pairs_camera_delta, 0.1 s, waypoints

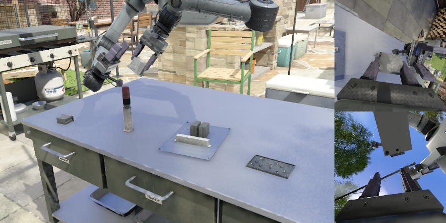R -177 -254 1222, 64 -62 -46, 33 -31 89, 54. L -105 -194 1241, -56 74 36, -76 -64 13, 55. Base. Camera 601, -3 -93 -36

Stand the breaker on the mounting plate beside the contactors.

R: position x=-1 y=+0 z=-1 rotation rx=-0.6 ry=+0.2 rz=-1.5 | L: position x=-1 y=-1 z=-1 rotation rx=+0.0 ry=-0.7 rz=-0.6 grip=-15 | base forward=-1 left=+0 turn_left=+0.0
